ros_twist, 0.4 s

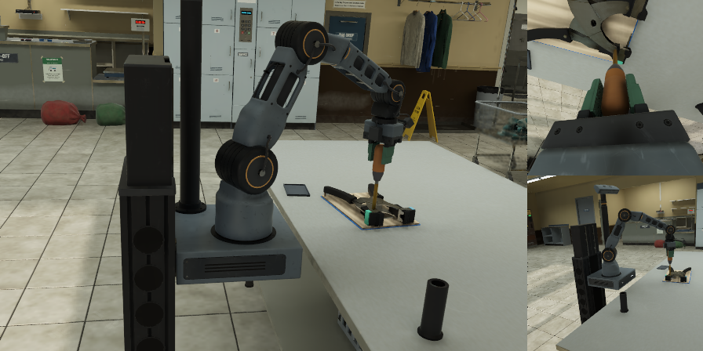R 476 184 201, 0 0 -100, 54 -84 0, 34. Base. Camera -151 -1150 567, 20 93 -29, 98 -20 5

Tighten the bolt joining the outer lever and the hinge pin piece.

twist: {linear: {x: 0.002, y: -0.001, z: 0.000}, angular: {x: 0.00, y: 0.00, z: 0.00}}
gripper: {position: 0.024}
cmd_vel: {linear: {x: 0.000, y: 0.000}, angular: {z: 0.000}}
